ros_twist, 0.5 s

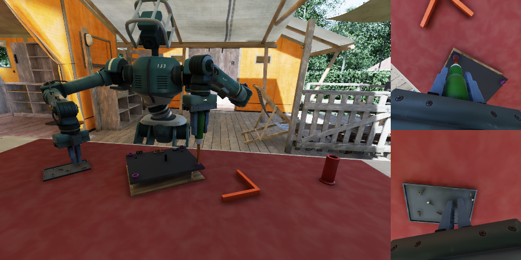R 466 -206 26, 0 0 -100, -89 45 0, 9. L 486 295 187, 0 -1 -100, 71 -70 1, 34. Base. Camera 1069 346 370, -95 -11 -30, -12 99 2

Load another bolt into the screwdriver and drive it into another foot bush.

right_twist: {linear: {x: 0.000, y: 0.002, z: -0.025}, angular: {x: 0.00, y: 0.00, z: 0.00}}
right_gripper: {position: 0.009}
left_twist: {linear: {x: 0.000, y: 0.000, z: 0.000}, angular: {x: 0.00, y: 0.00, z: 0.00}}
left_gripper: {position: 0.000}
cmd_vel: {linear: {x: 0.000, y: 0.000}, angular: {z: 0.000}}
